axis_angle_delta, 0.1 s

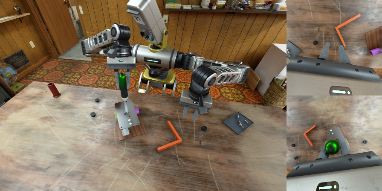R 481 -20 277, 40 14 -90, 34 -94 0, 31. L 459 279 172, 0 0 -100, 0 -100 0, 30. Base. Camera 871 215 635, -69 -25 -68, -34 94 -1

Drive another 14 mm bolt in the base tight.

right position: 0.0 0.0 -0.4; rotation: -0.54 0.82 0.20 0.4; gripper: 0.0
left position: 0.0 0.0 0.0
base: 0.0 0.0 0.0
